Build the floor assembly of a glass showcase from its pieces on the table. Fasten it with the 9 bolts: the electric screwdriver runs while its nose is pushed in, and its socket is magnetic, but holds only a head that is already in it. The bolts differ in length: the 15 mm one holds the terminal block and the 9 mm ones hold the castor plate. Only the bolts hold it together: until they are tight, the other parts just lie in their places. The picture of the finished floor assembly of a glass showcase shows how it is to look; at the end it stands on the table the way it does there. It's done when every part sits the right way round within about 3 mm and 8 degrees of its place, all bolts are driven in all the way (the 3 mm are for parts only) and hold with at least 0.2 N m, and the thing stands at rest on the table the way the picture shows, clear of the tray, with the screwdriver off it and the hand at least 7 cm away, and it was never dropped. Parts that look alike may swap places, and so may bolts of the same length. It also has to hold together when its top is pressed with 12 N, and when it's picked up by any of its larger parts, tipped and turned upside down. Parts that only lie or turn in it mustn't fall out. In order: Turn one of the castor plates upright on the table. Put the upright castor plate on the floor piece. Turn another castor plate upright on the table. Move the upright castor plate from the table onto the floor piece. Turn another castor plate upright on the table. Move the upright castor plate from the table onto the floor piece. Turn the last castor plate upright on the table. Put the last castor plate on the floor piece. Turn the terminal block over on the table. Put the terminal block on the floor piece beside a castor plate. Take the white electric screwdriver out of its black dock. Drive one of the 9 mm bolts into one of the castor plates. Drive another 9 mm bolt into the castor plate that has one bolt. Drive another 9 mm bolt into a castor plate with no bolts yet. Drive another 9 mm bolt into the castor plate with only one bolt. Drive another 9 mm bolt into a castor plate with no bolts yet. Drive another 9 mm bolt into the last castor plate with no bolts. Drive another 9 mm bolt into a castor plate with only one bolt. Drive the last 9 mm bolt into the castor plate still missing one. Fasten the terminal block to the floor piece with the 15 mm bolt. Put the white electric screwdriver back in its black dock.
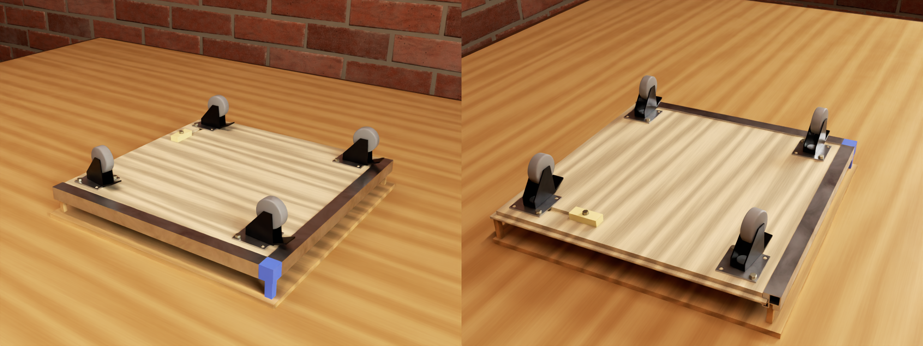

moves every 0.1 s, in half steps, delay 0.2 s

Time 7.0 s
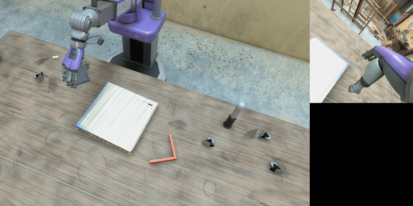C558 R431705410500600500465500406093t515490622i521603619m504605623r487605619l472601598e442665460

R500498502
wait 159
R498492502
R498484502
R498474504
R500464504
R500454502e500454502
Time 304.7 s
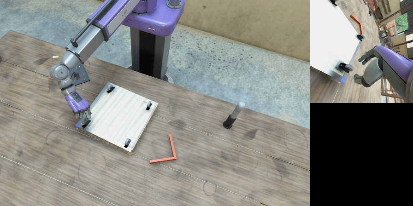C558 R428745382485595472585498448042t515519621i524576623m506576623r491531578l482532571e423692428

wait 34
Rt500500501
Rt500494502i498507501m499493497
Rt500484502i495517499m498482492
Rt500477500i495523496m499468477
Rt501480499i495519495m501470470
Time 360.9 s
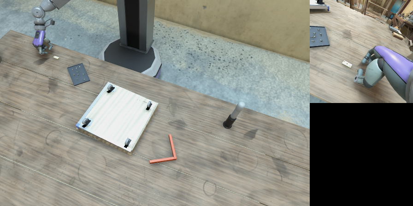C558 R355771505529595488462500408007t518530604i518566605m506536586r491532579l482532570e367716552

R517520493
R508516497
R504510498
R502504500
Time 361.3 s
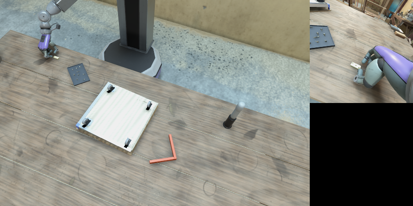C558 R360776503529595488460500408007t518530604i518566605m506536586r491532579l482532570e371719551

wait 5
R500500502
hold
R500502502
hold
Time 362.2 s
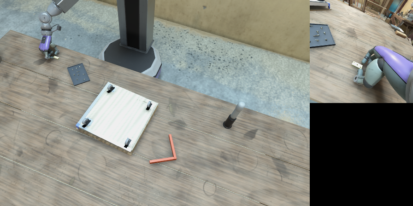C558 R360777503529595487460500408007t518530604i518566605m506536586r491532579l482532570e371720551

hold
R500500502
hold
hold
R500500500
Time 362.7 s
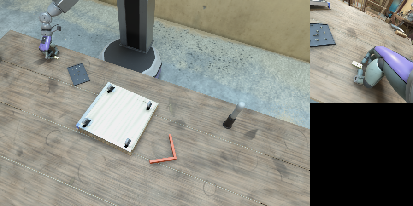C558 R360777503529595487460500408007t518530604i518566605m506536586r491532579l482532570e371721551

R502500500
R502500500
R502500500
R500500500
R500502500
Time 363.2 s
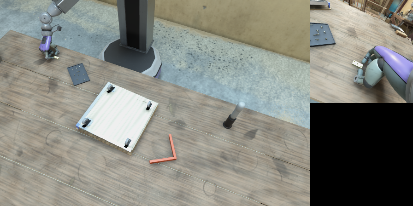C558 R360778503529595487460500408007t518530604i518566605m506536586r491532579l482532570e371721551

hold
hold
R500498500
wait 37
Rt499502501i500498500
Rt499505500i500495499
hold
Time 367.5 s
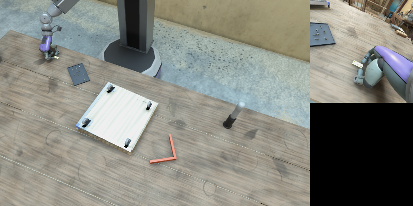C558 R360778503529595487460500408006t518530604i518566605m506536586r491532579l482532570e371721551

Rt500503500i501495499
Ri501495499
Rt501501500i501495499
Rt500498500i500499500
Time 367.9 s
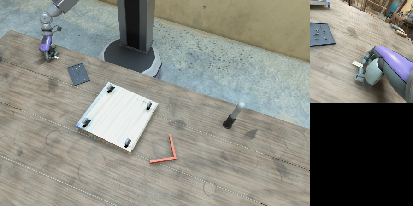C558 R360778503529595487460500408000t517534604i519560604m506536586r491532579l482532570e371721551

Rt500501498i500498499m500499499r500499498l500500499
Rt500504498i500497498m500498496r500499496l501499496
hold
Rt501505498i501495497m500498496r500499496l502499496
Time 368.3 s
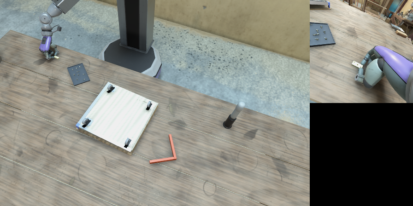C558 R360778503529595487460500408000t517534603i519558604m506535585r491531577l482532569e371721551

Rm500498496r500499496l502499496
Rm500499496r500499496l501499496
Rt500504498i501495498m500499496r500499496l501499496
Rm500499496r500499496l500500497
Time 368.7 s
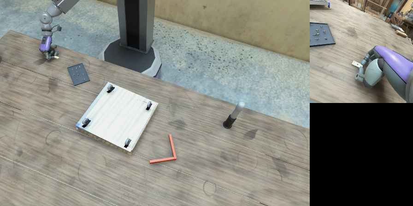C558 R360778503529595487460500408000t518536604i519558603m506533580r492530573l484530563e371721551

Rm500499496r500499496l500500497
R500498500501500506500m500499496r500499496
R500494500507500517500m500499496r500499496l500500498
R502490500512500525500m500500496r500500496l500501498
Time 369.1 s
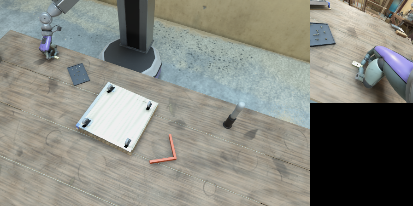C558 R360778503527595488460500408000t518536604i519558604m507532575r492529569l483530559e372721551

R506488499513500531500t500504498l500501499
R506488499515502533500t500505497i501495497
R506488497515500533500r500501497
R508488497515500535500m500500499
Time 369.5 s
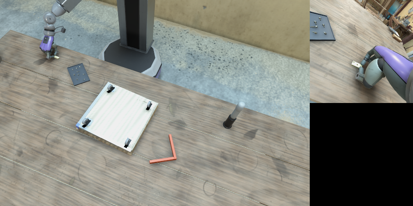C558 R360776503507600498459500409000t518536604i519557604m507532571r492529566l483531557e381716548

R508490497515500535500
R508490497515500533500r500500498
R506492499515500533500
R508492499515500535500
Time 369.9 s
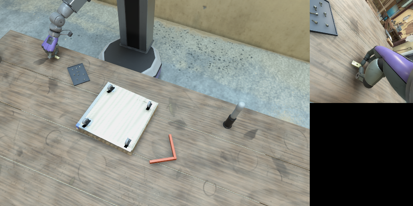C558 R360774503482598509459501409000t518537604i519557604m507532571r492529564l483531557e392714543

R510492499515498535500
R510494499515498533500
R508496499515500533500
R508496497515500533500m500500499
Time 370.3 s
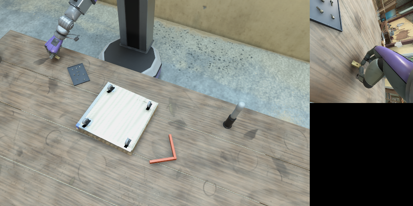C558 R361772503458589519460501408000t518537604i519557603m507532571r492529564l483531557e403716539

R508496497515500535500
R508498497515500535500
R510496497515500533500
R510496497515500533500
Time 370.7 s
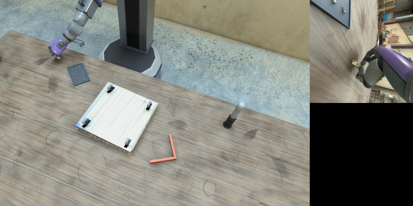C558 R362771502437573528459500409000t518537604i519557603m507532570r492529564l483531557e413721535

R510498497515500535500
R510500497513500531500
R510500499510500523500
R508502499507498515500i501495498
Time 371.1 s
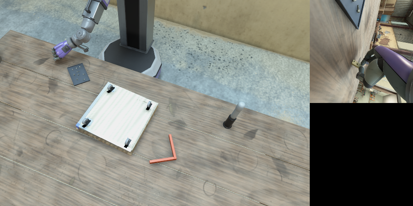C558 R364770501422552535459500409000t517538604i519557603m507532570r492529564l483531557e421728531

R506504499503500508500
R504506500
hold
hold
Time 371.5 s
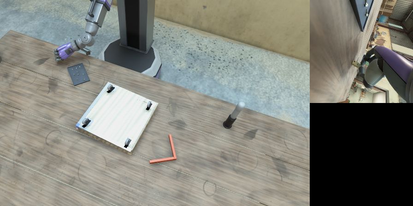C558 R366770501418545536460500409000t517538604i520557604m507532570r492529564l483531557e424731529

Rt502503498
hold
hold
Rt501504498i500494497
hold
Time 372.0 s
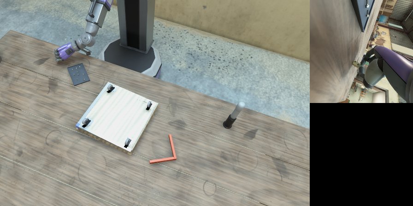C558 R366770501418545536460500409000t518538603i520557604m507532570r492529564l483531557e424731529

hold
Rt500504499i501496498
hold
hold
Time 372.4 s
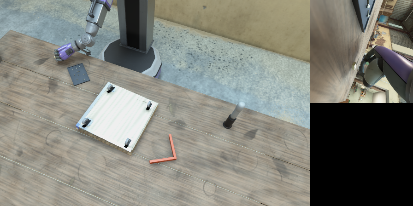C558 R366771501418545536460500409000t518540602i520553602m507532570r492529564l483531557e424731529

Rt500504499
hold
Rt500504498i500496497
hold
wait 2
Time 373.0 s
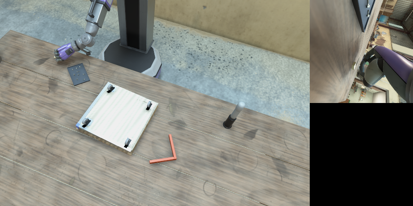C558 R366771501418545536459500409000t518542603i520552602m507532570r492529564l483531557e424731529

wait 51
R500498500
R502492500t500499500i500500499m500500503r499500502l501500503
R502484500t500494501i499508502m500502510r499501506l501499507
R504474498t499490501i498513503m500504515r500500509l499501509
R506468499500502496500t500491501i498512503r499502510l499502511
R500474500501508488500t500493501m500502507
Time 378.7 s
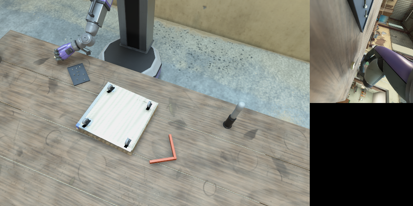C558 R366768501418545536459500409000t518538603i519557603m507533576r492529569l483530561e424729529

R492482501502512480500t500496500r500501503l500500504
R486492503500514474500t500498500m499501502r500501501l500500502
R484498505501516468500
R481500506501514466500
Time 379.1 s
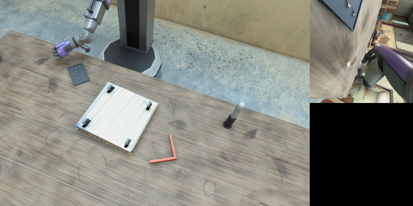C558 R366764501426553541454505411006t517530604i518566605m507536586r491531577l482532569e421720526

R481500506499512466500
R483502507497512466500
R484502505495510465500
R481500506493508465500
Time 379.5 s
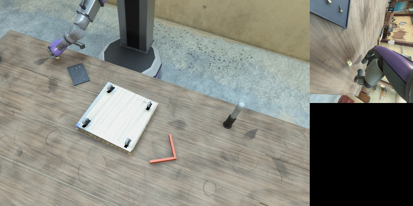C558 R363765502446569548448518416007t517529604i518566605m506537587r491532578l481532570e410713524

R481500508491508463500
R483502509489506463500
R483502509487506465500
R483502511485504467500
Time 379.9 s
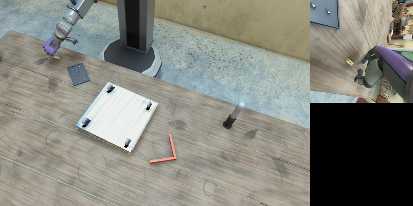C558 R360766503469583546449527418007t517529604i518566605m506537587r491532578l481532570e397707525

R483502511483502466500
R483504509481502468500
R483506509481502468500
R483506511478502470500
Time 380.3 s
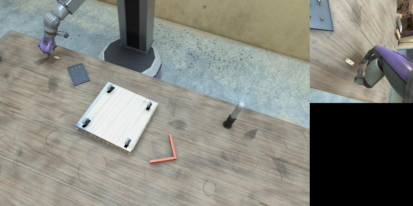C558 R358767505492593537455530416007t517529604i518566605m506537587r491532578l481532570e384705531

R485506513476502472500
R485506513474502474500
R485504513472502476500
R485504513470502475500
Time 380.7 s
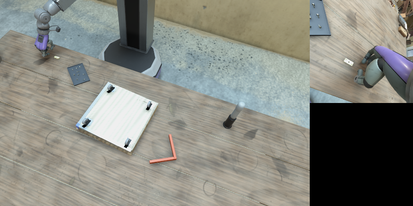C558 R355769506513597521460525412007t517529604i518566605m506537587r491532578l481532570e372707540

R485504513470502477500
R485506513469504481500
R485506513469504483500
R489504509475504488500
